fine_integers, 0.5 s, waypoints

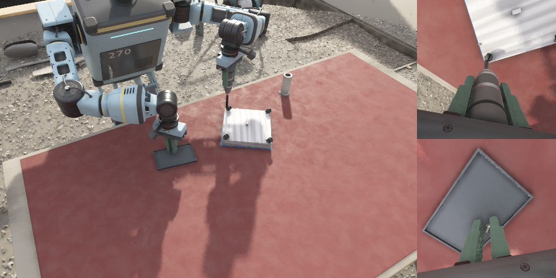R 544 -20 27, 1 0 -100, -75 -66 -1, 12. L 438 280 169, 1 0 -100, 44 -90 1, 36. Base. Camera 1362 -310 909, -63 34 -70, 47 88 1
54400,-2005,2749,-28517,12962,-140,1170,43827,27989,16879,30558,7015,95,3644,0,0,0

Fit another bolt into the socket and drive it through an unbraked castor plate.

54429,-1984,2728,-28529,12963,-158,1170,43854,28033,16454,30565,7002,104,70,13,8,0
